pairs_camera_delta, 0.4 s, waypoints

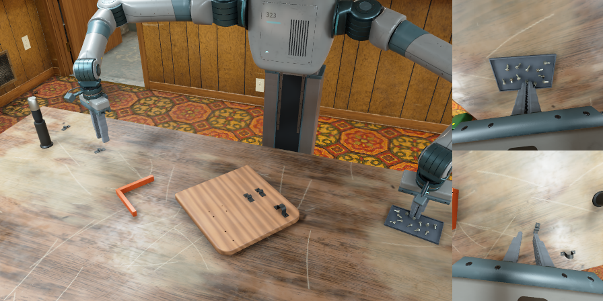R -447 -50 1461, 2 82 57, -69 -40 60, 30. L 560 185 1193, 15 62 77, -89 -25 38, 3. Base. Camera 857, -1 -82 -57

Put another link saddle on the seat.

R: position x=-25 y=+12 z=+25 rotation rx=+0.1 ry=+4.7 rz=+3.8 | L: position x=+0 y=+1 z=+0 rotation rx=+0.0 ry=-0.1 rz=+0.0 grip=-2 | base forward=+0 left=+0 turn_left=+0.0
